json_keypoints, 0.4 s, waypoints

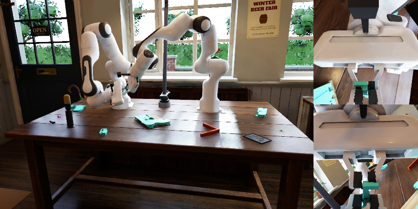R 344 -192 207, -14 93 33, 77 31 -56, 10. L 357 -179 234, -28 -60 -75, -78 -32 54, 7. Camera 1712 312 474, -95 -21 -25, -21 98 -2
{"right": {"points": [361.4, -304.5, 168.0, 332.9, -197.0, 215.5, 356.0, -187.6, 198.6]}, "left": {"points": [390.2, -106.3, 323.9, 346.6, -183.1, 241.4, 367.8, -174.5, 226.7]}}

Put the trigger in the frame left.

{"right": {"points": [361.5, -304.5, 168.0, 327.2, -199.4, 219.7, 361.9, -185.3, 194.3]}, "left": {"points": [390.1, -106.4, 324.0, 349.3, -182.1, 239.6, 364.9, -175.7, 228.8]}}
